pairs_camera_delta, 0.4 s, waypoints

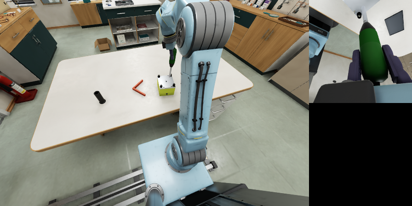R 105 -270 604, 25 63 73, 34 -77 55, 36. Base. Camera 1408, 0 -58 -82

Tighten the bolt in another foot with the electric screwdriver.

position x=-62 y=-41 z=+40 rotation rx=+0.2 ry=+0.0 rz=+0.0 grip=-36
